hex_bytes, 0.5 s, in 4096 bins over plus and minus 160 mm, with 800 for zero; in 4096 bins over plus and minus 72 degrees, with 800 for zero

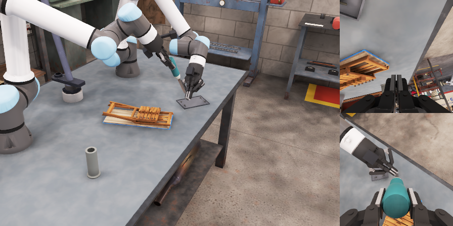R 14 475 1227, 55 78 30, 24 20 -95, 34. L 110 665 1309, -23 69 -68, 84 -21 -50, 2. Camera 772, 2 51 86, 100 -3 0

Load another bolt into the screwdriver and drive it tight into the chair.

7FD801846802806804FFF8018007FF800800800FFF
